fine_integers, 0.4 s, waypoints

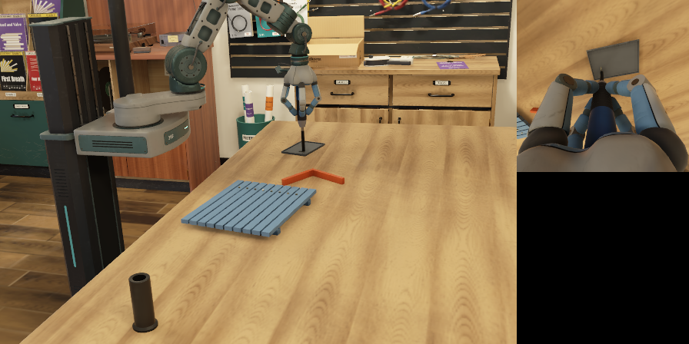R 499 335 908, 1 -1 -100, 95 31 1, 24, tips 0 -22 155, 20 0 155, 0 21 155, -21 0 155. Base. Camera 994 -1666 1400, -30 90 -32, 95 30 -5
49912,33548,90823,18356,25363,-5,2404,0,-2205,15507,1980,0,15537,0,2099,15518,-2063,0,15496,0,0,0

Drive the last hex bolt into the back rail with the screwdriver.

48647,37006,90721,23556,20681,57,916,-100,-321,14523,-788,200,13807,-400,-1203,13316,987,200,13549,-9,4,-2
